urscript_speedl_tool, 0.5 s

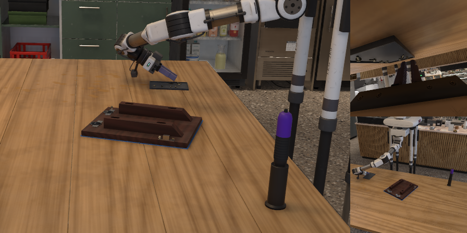R 19 560 2199, 86 51 -6, 7 0 100, 12. Base. Camera 591, 1 31 95, 100 -5 0

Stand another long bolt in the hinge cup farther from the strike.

speedl(in_tool([0.006, -0.003, 0.031, 0.00, 0.00, 0.00]), a=5)
rq_move(227)
set_base([0.000, 0.000, 0.000])
